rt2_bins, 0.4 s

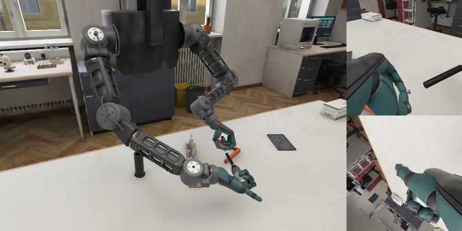R 688 56 182, 41 76 50, 37 36 -86, 0, tips 66 95 80, 21 35 70, 5 31 63, -11 34 68. L 472 127 107, 43 -29 -86, -60 -80 -3, 0, tips 18 -40 106, 19 -54 108, 6 -44 68, -10 -41 61. Base. Camera 997 -493 685, -74 49 -46, 55 84 1

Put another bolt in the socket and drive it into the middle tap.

0 128 128 128 128 128 128 255 128 128 128 128 128 128 128 128 128 128 128 128 131 125 129 128 128 128 255 128 128 128 128 128 128 128 128 128 128 128 128 128 128 128
